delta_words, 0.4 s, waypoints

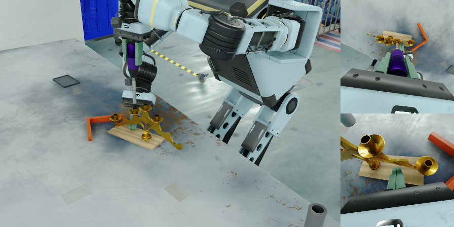R -128 661 1110, -18 70 -69, -97 0 26, 0. L -113 404 1079, -1 100 -2, -80 0 60, 36. Base. Camera 1442, 0 48 88, 100 -1 0

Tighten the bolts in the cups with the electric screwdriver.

R down 7 tipaway 1 open 5 L down 1 tipaway 0 close 36 B500500500
